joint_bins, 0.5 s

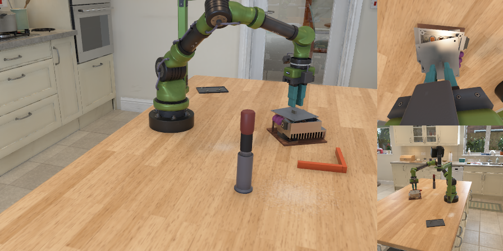R joints 38 47 69 96 -71 84 62, 436 56 116, 0 0 -100, -71 -70 0, 22. Camera 464 -1164 485, -30 88 -36, 95 32 0

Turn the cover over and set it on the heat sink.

128 137 126 134 120 119 139 60
